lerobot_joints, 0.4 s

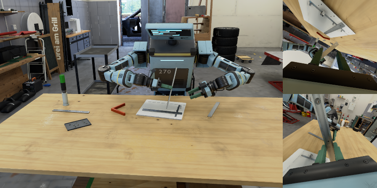R joints 99 49 -78 115 -47 30 -87, 456 -16 193, -1 97 -24, 90 11 42, 24. L joints 83 59 -60 115 123 -48 -41, 458 120 147, 1 -91 -41, 95 14 -28, 44. Torso joints 355. Base. Camera 1878 -57 681, -93 -10 -35, -10 100 -2
{"right_j1.pos": 99.0, "right_j2.pos": 48.9, "right_j3.pos": -78.4, "right_j4.pos": 115.2, "right_j5.pos": -46.8, "right_j6.pos": 29.6, "right_j7.pos": -86.8, "right_grip.pos": 22, "left_j1.pos": 83.0, "left_j2.pos": 59.3, "left_j3.pos": -60.2, "left_j4.pos": 114.5, "left_j5.pos": 123.0, "left_j6.pos": -47.8, "left_j7.pos": -40.9, "left_grip.pos": 40, "t1.pos": 355.1, "forward.pos": 0.0, "left.pos": 0.0, "turn_left.pos": 0.0}

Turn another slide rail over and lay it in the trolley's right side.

{"right_j1.pos": 111.5, "right_j2.pos": 49.3, "right_j3.pos": -87.9, "right_j4.pos": 122.3, "right_j5.pos": -70.0, "right_j6.pos": 34.1, "right_j7.pos": -90.0, "right_grip.pos": 10, "left_j1.pos": 96.6, "left_j2.pos": 66.2, "left_j3.pos": -68.3, "left_j4.pos": 121.8, "left_j5.pos": 106.4, "left_j6.pos": -62.9, "left_j7.pos": -4.4, "left_grip.pos": 40, "t1.pos": 355.7, "forward.pos": -0.2, "left.pos": -0.2, "turn_left.pos": 0.0}
